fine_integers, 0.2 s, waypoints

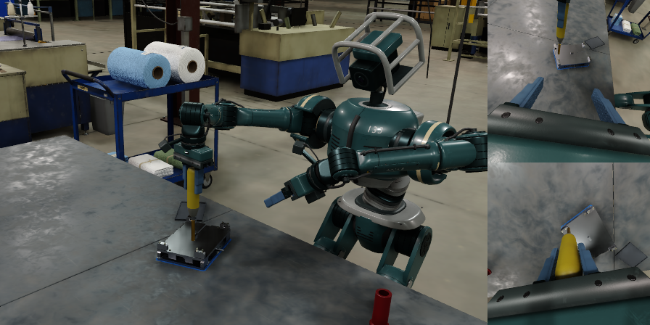R 576 -221 255, 0 0 -100, 1 -100 0, 34. L 514 48 297, 1 -78 -63, -100 -2 0, 90. Base. Camera 1440 791 816, -68 -65 -34, -70 72 3
57576,-22102,25524,31374,188,29,3419,51364,4799,29738,17065,-16795,8163,9000,0,0,0

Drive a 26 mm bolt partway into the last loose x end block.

57048,-20966,24421,31404,226,19,14,51317,4791,29604,17161,-16748,8109,9000,-9,-17,-2
